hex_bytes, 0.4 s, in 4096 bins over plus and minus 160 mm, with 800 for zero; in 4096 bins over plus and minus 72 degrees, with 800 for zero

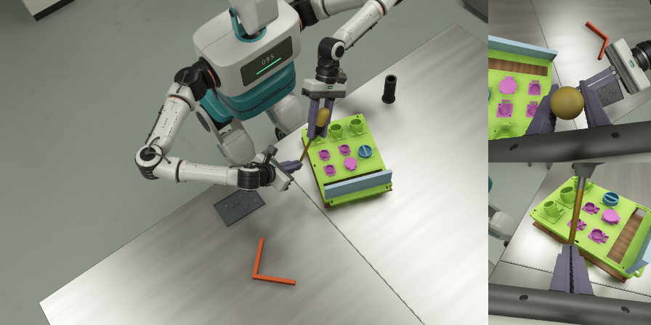R -44 1557 933, 52 67 53, 67 7 -74, 2. L 25 1441 970, -22 76 -60, -81 -49 -31, 35. Base. Camera 1663, -12 85 52, 99 14 0

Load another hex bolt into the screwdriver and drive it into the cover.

8198198018DB8067D2FFF800800800800800800D0A800800800
